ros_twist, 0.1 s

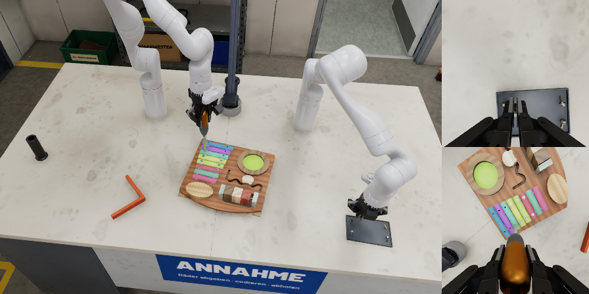R 288 -75 209, 1 2 -100, 77 -64 -1, 34. L 525 496 55, -19 3 -98, 14 99 0, 4. Camera 1191 87 1103, -65 -7 -75, -11 99 0

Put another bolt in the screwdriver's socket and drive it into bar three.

right_twist: {linear: {x: 0.000, y: 0.000, z: 0.000}, angular: {x: 0.00, y: 0.00, z: 0.00}}
right_gripper: {position: 0.000}
left_twist: {linear: {x: 0.008, y: 0.001, z: 0.056}, angular: {x: 0.00, y: 0.00, z: 0.00}}
left_gripper: {position: 0.000}
